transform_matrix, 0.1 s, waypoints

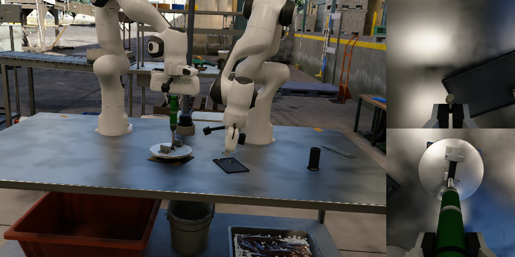R 389 -19 1005, 1 -1 -100, -26 -97 1, 30. L 507 204 843, 0 -15 -99, -100 2 -1, 4. Camera 1883 150 1309, -96 -6 -27, -7 100 4
right matrix: 0.966 -0.260 0.010 0.389 -0.260 -0.966 -0.011 -0.019 0.013 0.008 -1.000 1.005; gripper: 0.030
left matrix: -0.020 -1.000 0.003 0.507 -0.989 0.019 -0.147 0.204 0.147 -0.006 -0.989 0.843; gripper: 0.004

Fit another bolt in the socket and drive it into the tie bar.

right matrix: 0.965 -0.261 0.008 0.388 -0.261 -0.965 -0.009 -0.020 0.010 0.006 -1.000 1.002; gripper: 0.000
left matrix: -0.014 -1.000 0.002 0.521 -0.947 0.013 -0.322 0.178 0.322 -0.007 -0.947 0.881; gripper: 0.000
